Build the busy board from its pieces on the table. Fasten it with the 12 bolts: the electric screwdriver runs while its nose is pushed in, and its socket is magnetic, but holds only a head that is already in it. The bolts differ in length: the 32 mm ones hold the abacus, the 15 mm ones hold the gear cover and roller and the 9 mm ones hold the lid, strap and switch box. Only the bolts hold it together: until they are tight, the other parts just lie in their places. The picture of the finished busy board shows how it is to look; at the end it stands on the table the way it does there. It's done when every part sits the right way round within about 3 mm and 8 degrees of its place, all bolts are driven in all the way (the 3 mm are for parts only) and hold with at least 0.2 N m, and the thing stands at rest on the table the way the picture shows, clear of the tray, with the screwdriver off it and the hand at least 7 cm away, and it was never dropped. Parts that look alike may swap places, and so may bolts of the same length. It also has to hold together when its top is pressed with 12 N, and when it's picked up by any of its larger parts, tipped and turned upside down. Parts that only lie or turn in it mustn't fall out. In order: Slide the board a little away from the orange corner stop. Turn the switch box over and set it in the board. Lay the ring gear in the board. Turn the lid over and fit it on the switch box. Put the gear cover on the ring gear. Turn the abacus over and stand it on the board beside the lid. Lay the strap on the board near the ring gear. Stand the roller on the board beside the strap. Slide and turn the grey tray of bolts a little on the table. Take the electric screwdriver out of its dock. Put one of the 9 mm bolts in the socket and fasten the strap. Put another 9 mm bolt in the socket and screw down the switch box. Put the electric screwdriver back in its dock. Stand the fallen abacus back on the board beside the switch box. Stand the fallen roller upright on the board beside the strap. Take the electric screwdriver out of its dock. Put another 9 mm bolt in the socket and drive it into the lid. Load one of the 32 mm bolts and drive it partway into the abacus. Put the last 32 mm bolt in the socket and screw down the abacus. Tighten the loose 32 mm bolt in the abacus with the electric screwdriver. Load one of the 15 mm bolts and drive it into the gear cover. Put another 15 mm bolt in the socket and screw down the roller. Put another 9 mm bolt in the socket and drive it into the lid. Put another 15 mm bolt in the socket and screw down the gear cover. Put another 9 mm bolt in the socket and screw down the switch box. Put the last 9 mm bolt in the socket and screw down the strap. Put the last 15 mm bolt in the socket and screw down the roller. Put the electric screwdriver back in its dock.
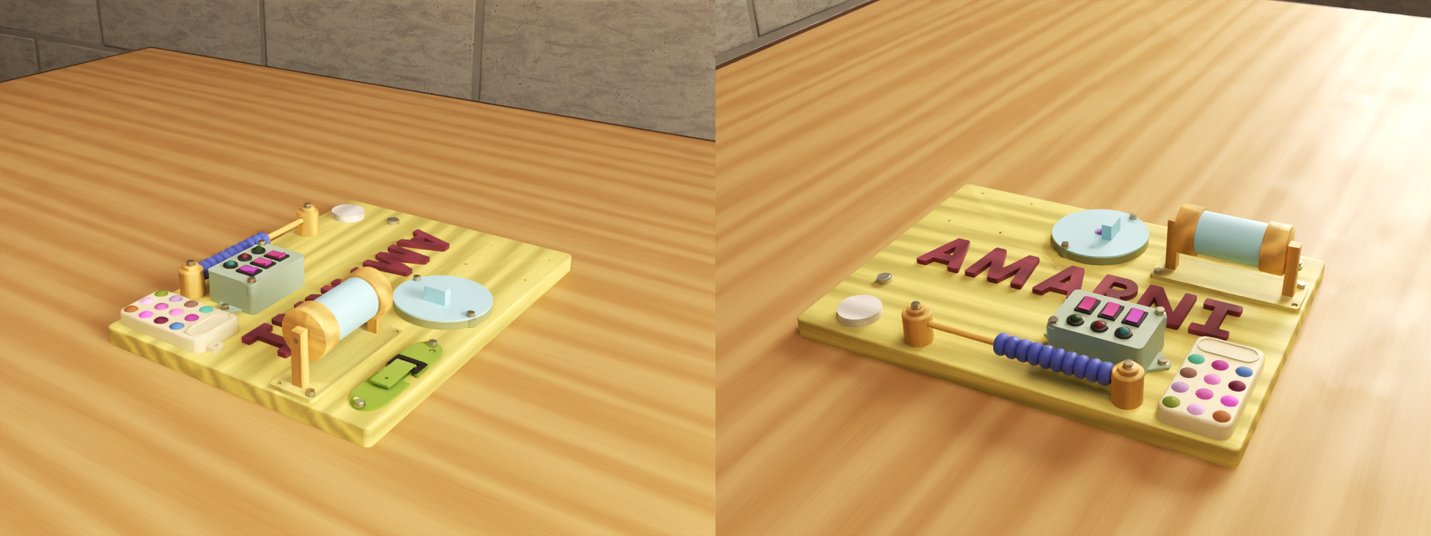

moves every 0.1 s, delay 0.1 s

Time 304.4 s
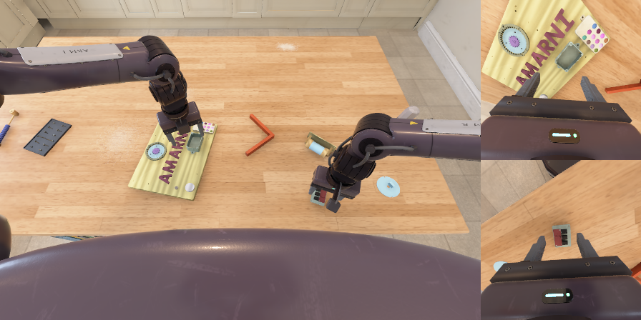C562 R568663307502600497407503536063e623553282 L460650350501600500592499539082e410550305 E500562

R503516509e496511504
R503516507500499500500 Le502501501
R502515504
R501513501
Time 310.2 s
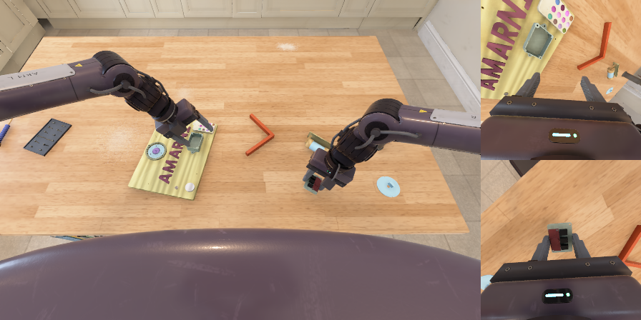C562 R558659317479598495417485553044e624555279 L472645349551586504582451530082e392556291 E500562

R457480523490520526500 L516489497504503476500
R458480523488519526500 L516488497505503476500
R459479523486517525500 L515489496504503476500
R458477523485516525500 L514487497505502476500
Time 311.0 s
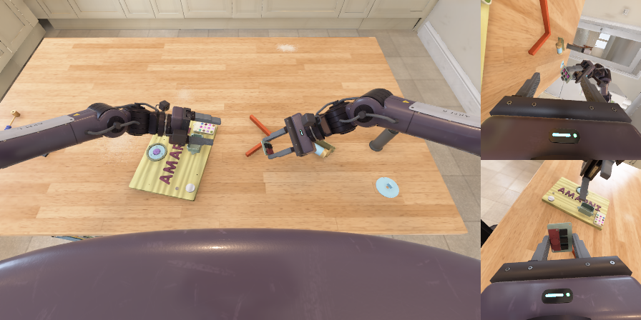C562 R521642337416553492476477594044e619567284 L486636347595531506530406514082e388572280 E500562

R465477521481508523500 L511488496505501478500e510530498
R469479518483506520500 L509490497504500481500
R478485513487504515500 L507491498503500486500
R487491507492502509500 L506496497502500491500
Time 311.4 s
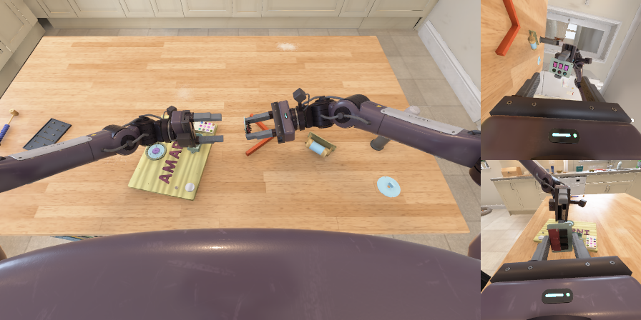C562 R506630346402519492492500600044e611578288 L491629346600498506498400507082e392582278 E500562

R494495503496501505500 L503497498501500495500
hold
hold
hold
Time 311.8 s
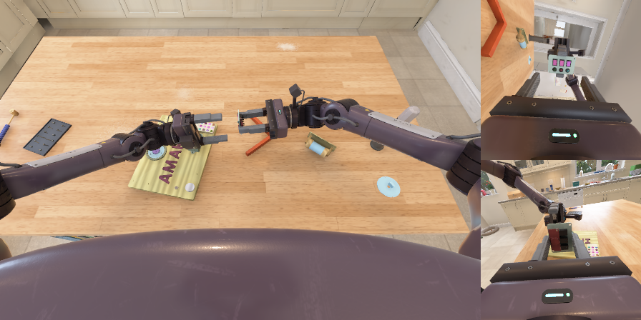C562 R502628348401509493493508599044e607582289 L493628346599489506489401505082e394586278 E500562

hold
hold
R500499499
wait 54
L502499501
L505499503
L510499505501500501500
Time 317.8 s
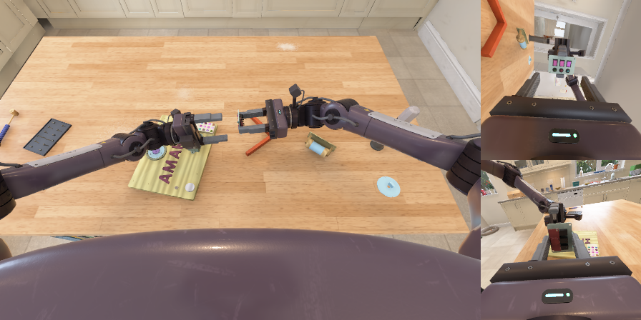C562 R502628348401509493493508599044e607582289 L493628346599489506489401505082e394586278 E500562

L514498507
L515497506
L514497504
L512498502
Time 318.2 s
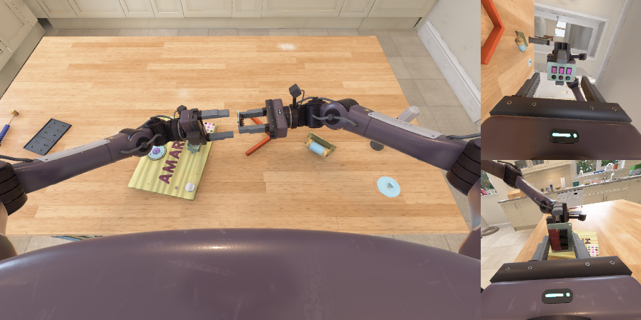C562 R502628348401509493494508599044e607582289 L498628349599490505490401505082e397587281 E500562

L511498500
L509498499
L506498499
L503499499
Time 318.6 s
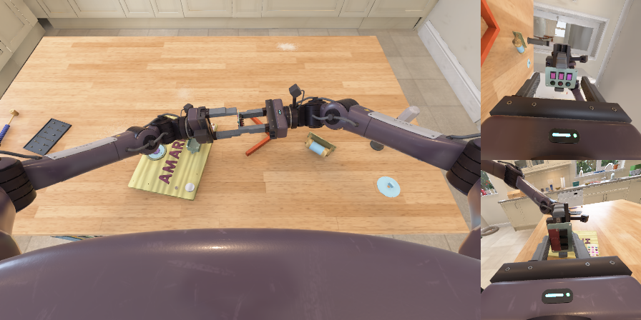C562 R502628348401509493493508599044e607582289 L503627350599490506490401505082e399588283 E500562

hold
L500500499500500500460
L500499499500500500460
L500499499500500500460
hold
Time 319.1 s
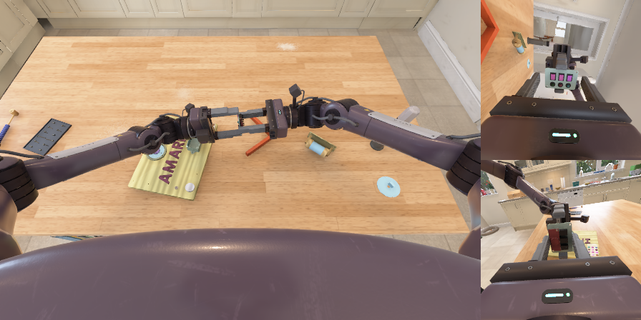C562 R502628348401509493493508599044e607582289 L504627350599490506490401505082e400588283 E500562

hold
L500499498500500500460
L500499498500500500490
L500499499500500500490
L500499499500500500490
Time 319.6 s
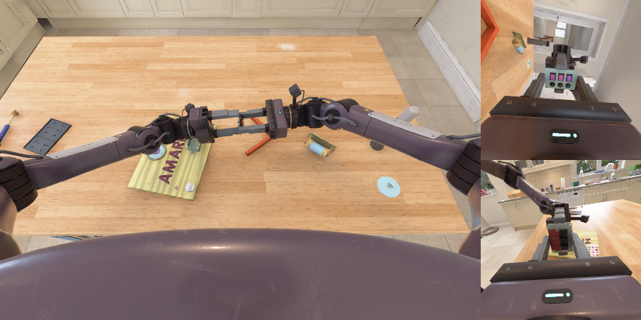C562 R502628348401509493493508599044e607582289 L504627350599490506490401505063e399588283 E500562

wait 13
R500499499500500500515
hold
hold
hold
hold
hold
hold
R502499499
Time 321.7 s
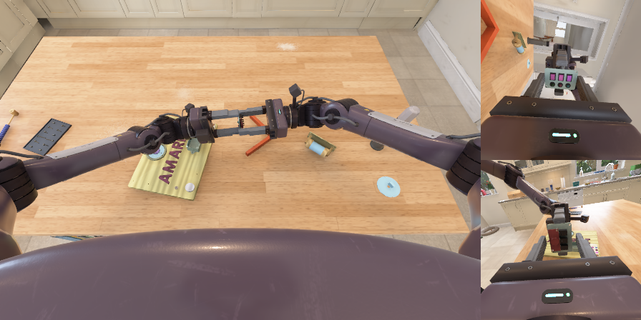C562 R502628348401509493493508599059e607582289 L504627350599490506490401505063e399588283 E500562

R506499499
R512498500
R518497500
R522497500
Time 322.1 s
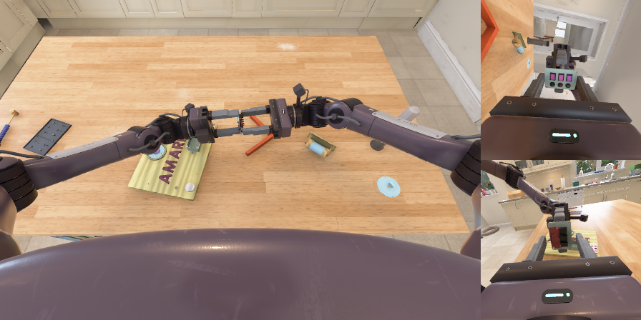C562 R506628349401509493493508599059e609581289 L504627350599490506490401505063e399588283 E500562

R523497501
R519497501
R513498500
R506499499
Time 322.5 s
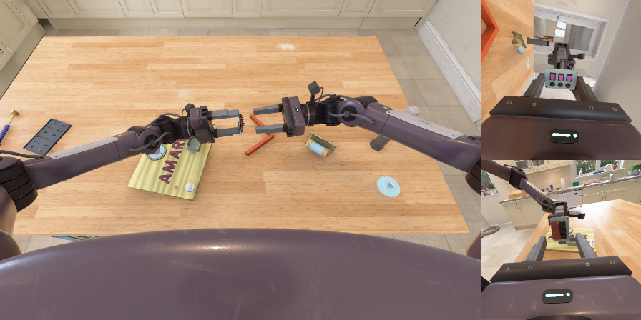C562 R514627349401509493493508599059e612579286 L503627350599490506490401505063e399588283 E500562

hold
hold
hold
R500499499
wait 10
L499501499499500502500
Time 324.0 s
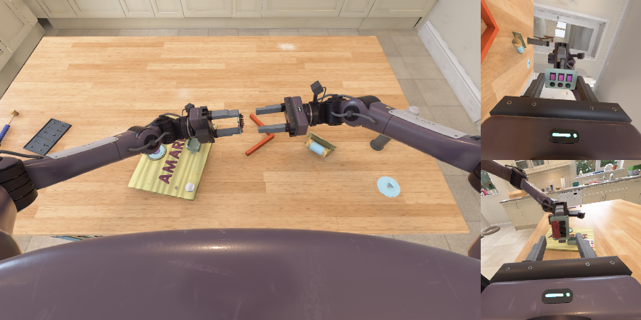C562 R515627350401509493493508599059e612579286 L503627350599490506490401505063e399588283 E500562

L497503500496500505500
L493506501492499510500
L487511502486499517500
L482514503482498522500
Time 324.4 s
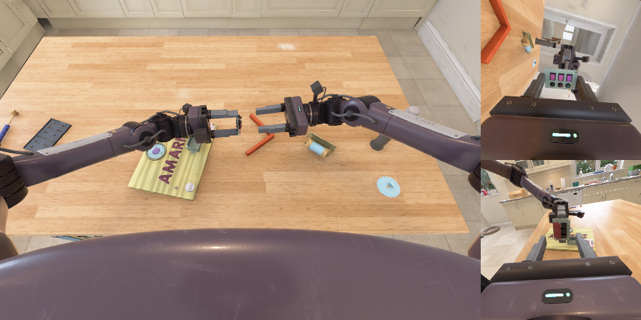C562 R515627350401509493493508599059e612579286 L501630350600502507501401514063e397585283 E500562

L479516504480496525500
L477518505479494527500
L476518505479493527500
L477517505479490527500e504475515
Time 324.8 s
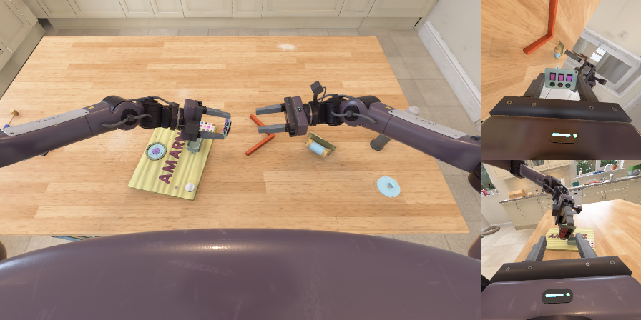C562 R515627350401509493493508599059e613579286 L492638353591541507534417545063e392573285 E500562

L477517505480488528500
L475516505482487528500
L474516504484485528500
L475515504486483528500
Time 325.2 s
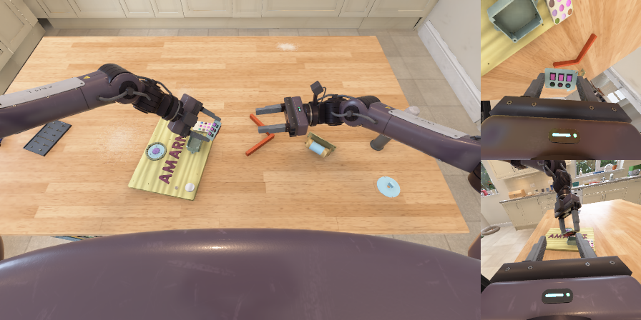C562 R515627350401509493493508599059e612579286 L480645355565576505550453573063e395564291 E500562

L475514504488482528500
L475514504490481528500
L476513504492480528500
L478514502494482525500
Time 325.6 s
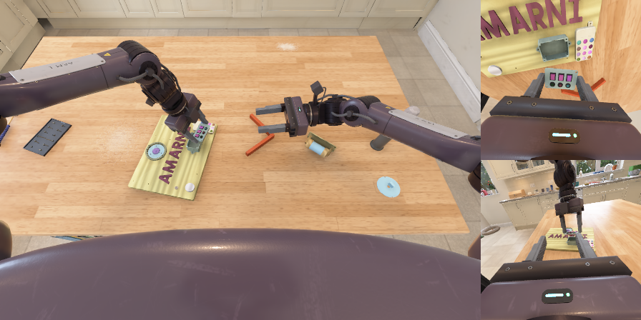C562 R515627349401509493493508599059e613579286 L469651357527596503539487591063e403559300 E500562

L483515501496486519500
L489516500498490513500e527502513
L495515499499495507500
L498513499500498503500
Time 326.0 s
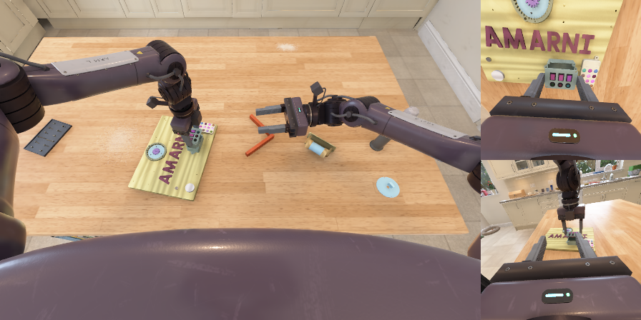C562 R515628349401509493493508599059e612579286 L462659358501600500522500598063e415560307 E500562

L499510498
L500505498
L500502498
hold
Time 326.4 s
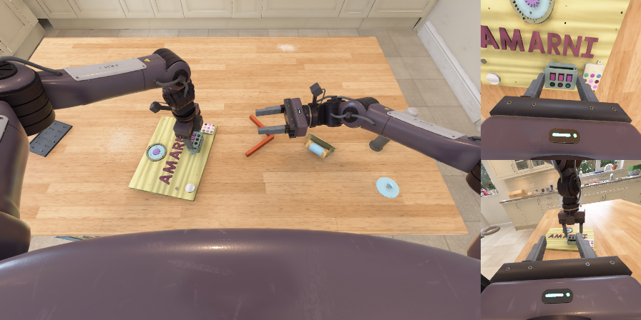C562 R515628349401509493493508599059e612579286 L461663357499600500521500598063e418562308 E500562

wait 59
L499500499
L499501500
L499502500
L499502499
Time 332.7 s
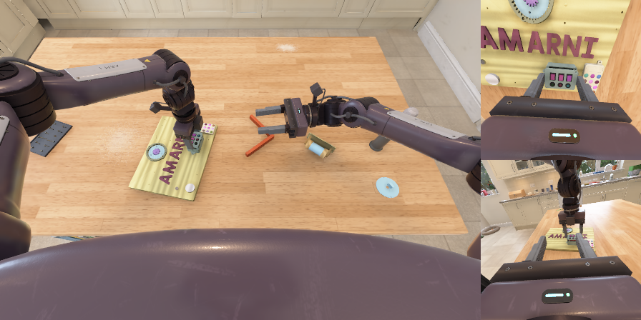C562 R515628349401509493493508599059e612579286 L461663358499600500521500598063e418562308 E500562

L499502499
L499502499
hold
L500501499
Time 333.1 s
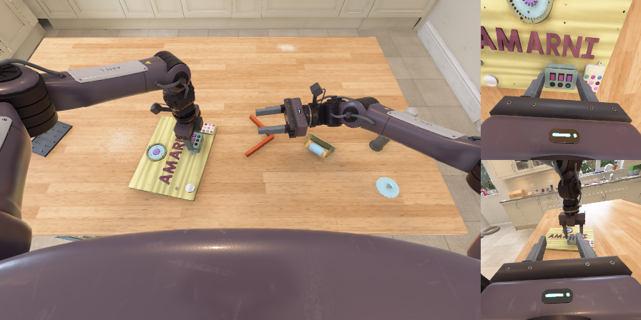C562 R515628349401509493493508599059e612579286 L461665358499600500521500598063e418563308 E500562

L500502499
L500502499
L499502499
L499503499
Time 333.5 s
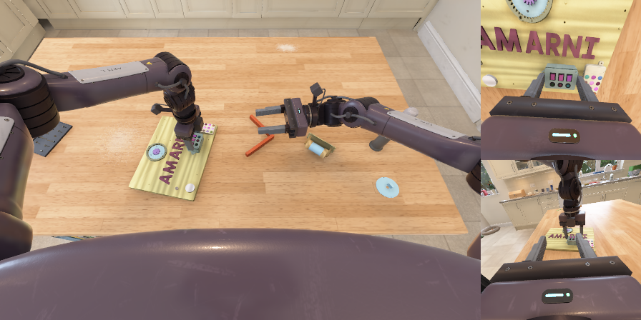C562 R515628349401509493493508599059e612579286 L461665358500600500521500598063e418563308 E500562

hold
L499503499
hold
hold
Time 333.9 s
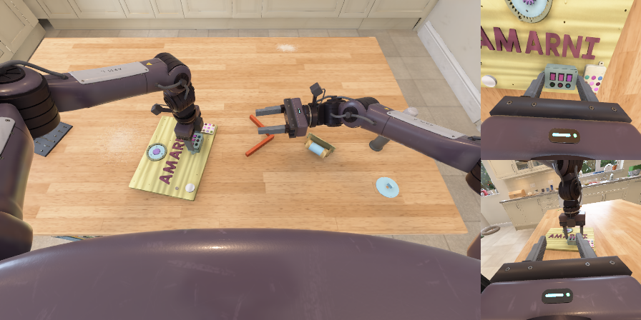C562 R515628350401509493493508599059e612579286 L461666358500600500521500598063e418564308 E500562

hold
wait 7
L500502498
hold
hold
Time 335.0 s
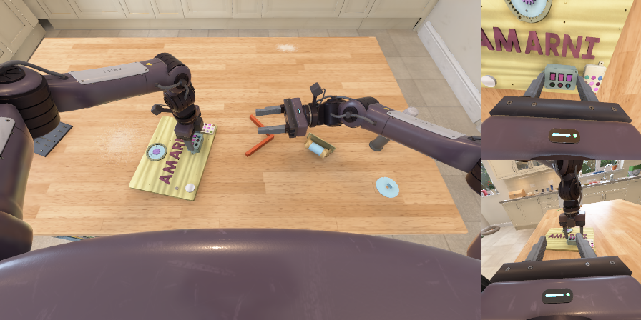C562 R515628350401509493493508599059e612579286 L461666358500600500521500598063e418564308 E500562

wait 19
L499502498
hold
hold
hold
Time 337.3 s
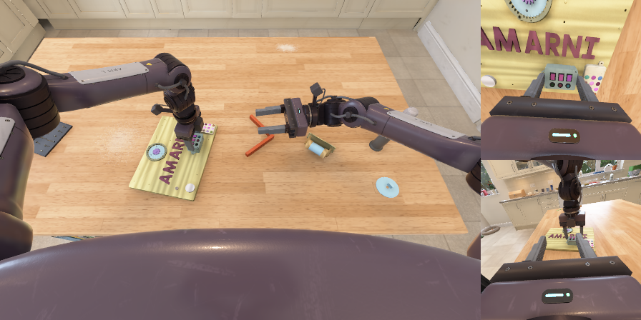C562 R515628350401509493493508599059e612579286 L461666358500600500521500598063e418564308 E500562

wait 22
L499502498500500501514
L499502498500500501505
hold
hold
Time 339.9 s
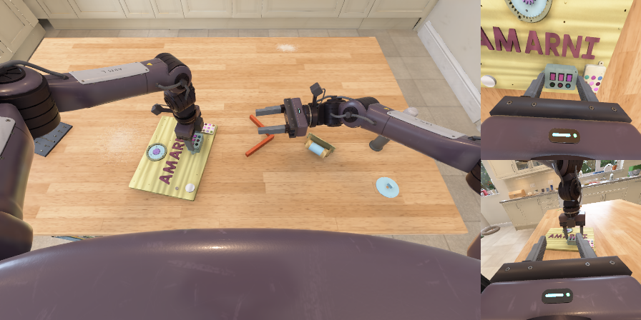C562 R515628350401509493493508599059e612579286 L461666358499600500521500598063e419564308 E500562

hold
hold
hold
hold
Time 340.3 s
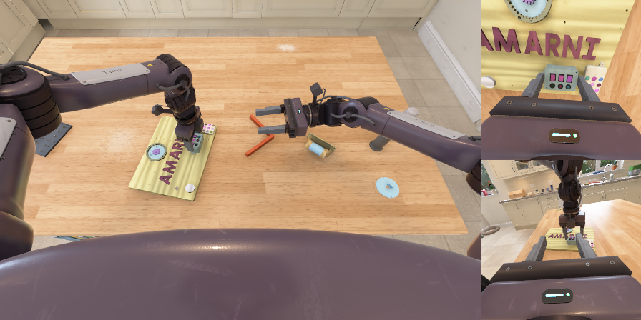C562 R515628349401509493493508599059e612579286 L461666358499600500521500598068e419564308 E500562

L500500499
L500501500
hold
L499501499
L499500499500500500494
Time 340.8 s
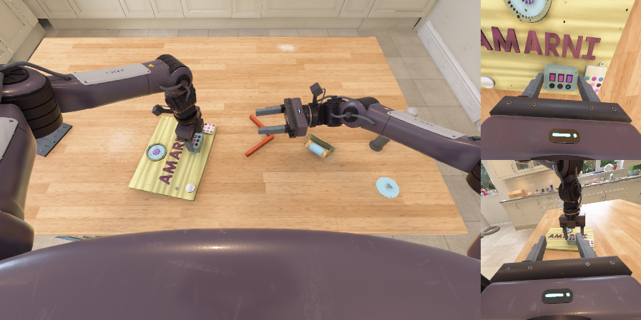C562 R515628349401509493493508599059e612579286 L461667358499600500521500598068e419564308 E500562

hold
L500499499
L500499499500500500504
hold
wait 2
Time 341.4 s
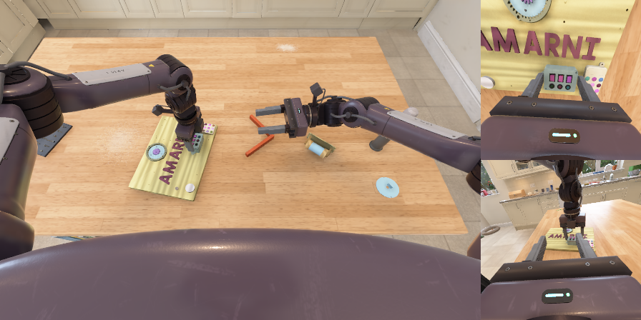C562 R515628349401509493493508599059e612579286 L461667358499600500521500598068e419564308 E500562

hold
L500500499500500499514
L500500499500500500508
hold
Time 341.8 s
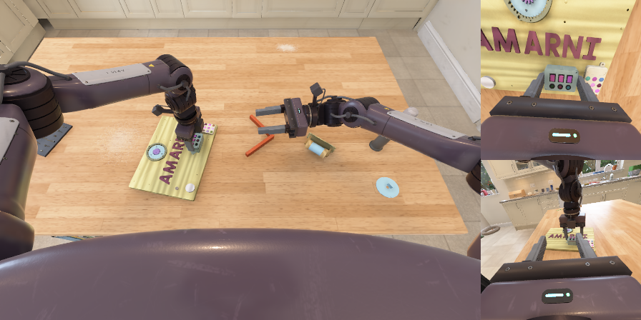C562 R515628349401509493493508599059e612579286 L461667358499600500521501598064e419564308 E500562

hold
hold
hold
hold
L499498498
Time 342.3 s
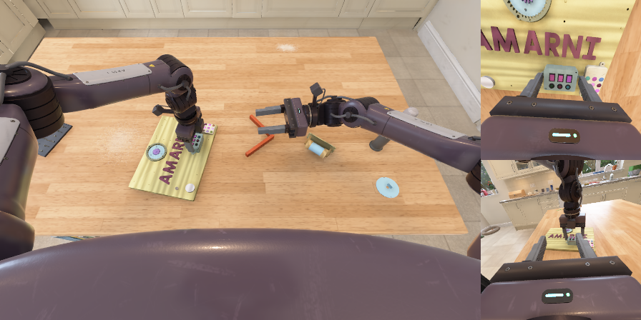C562 R515628349401509493493508599059e612579286 L462667358499600500521501598072e420564308 E500562

L499497498
L499494499
L499492499
L499487499
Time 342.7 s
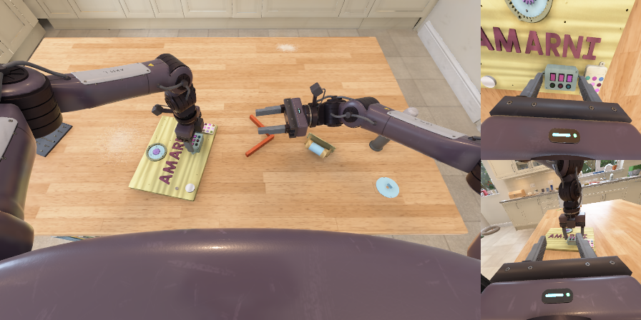C562 R515628349401509493493508599059e612579286 L461666358499600500521501598072e419564308 E500562

L499482499500500499500
L500481499
L500486498
L500491499
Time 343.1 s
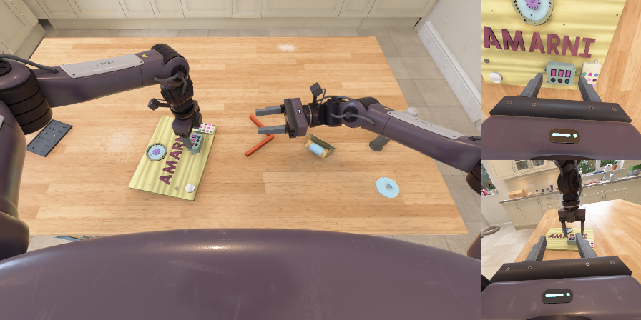C562 R515628349401509493493508599059e612579286 L461659358500600500521500598072e417561308 E500562

hold
hold
hold
hold
hold
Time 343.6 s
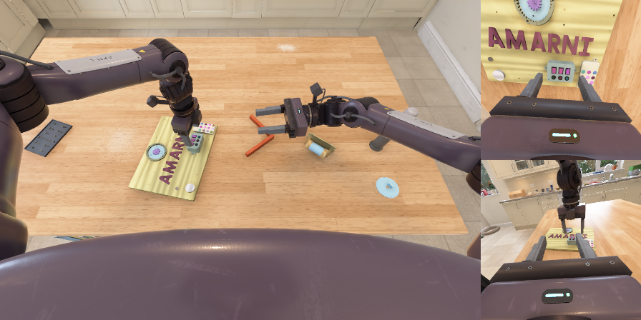C562 R515628349401509493493508599059e612579286 L461657358500600500521500598072e416560308 E500562

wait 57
L500498499
L500496499
L500495499
L499496499
L500501499
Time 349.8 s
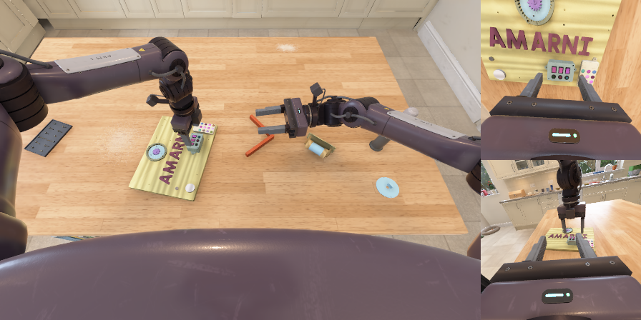C562 R515628349401509493493508599059e612579286 L461656358500600500521500598072e416559308 E500562

L500507499
L500510498
L500511498
L500507499
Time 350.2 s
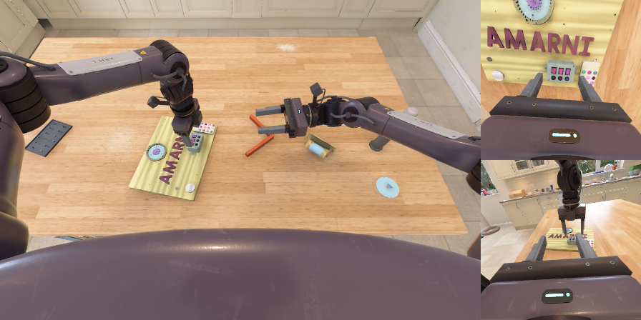C562 R515628349401509493493508599059e612579286 L462659358500600500521501598072e417560308 E500562

hold
hold
hold
L500500499
hold
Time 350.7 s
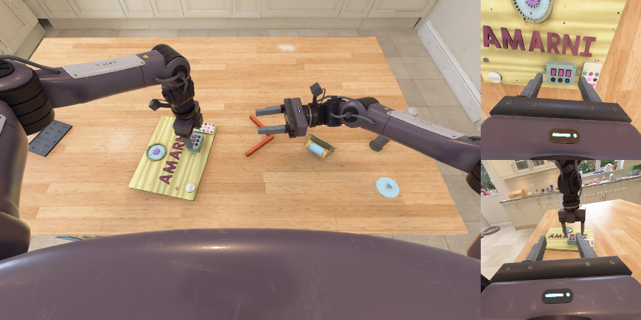C562 R515628349401509493493508599059e612579286 L462661358500600500521500598072e417561308 E500562

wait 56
L500500499
L500502499
L499505499
L499506499
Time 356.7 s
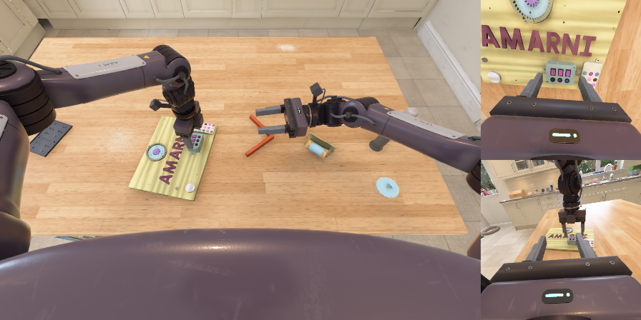C562 R515628349401509493493508599059e612579286 L462661358500600500521500598072e418562308 E500562

L499507498500501500500
L499507498
L499506498
L500504499
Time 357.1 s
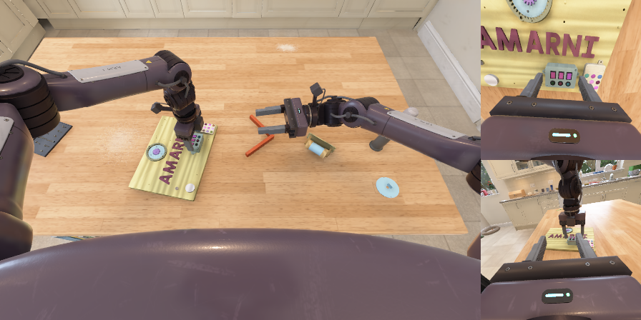C562 R515628349401509493493508599059e612579286 L462665358500600499522501598072e419564308 E500562

L500503499
L500502499
L500502499
hold
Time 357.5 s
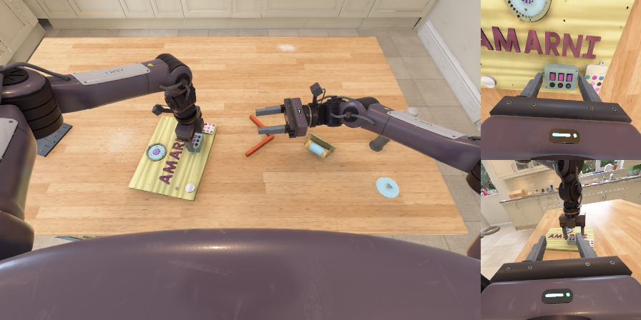C562 R515628349401509493493508599059e612579286 L462666358500600499522501598072e419564308 E500562

L499500498
L499499498501500499493
hold
L499499499500500500500
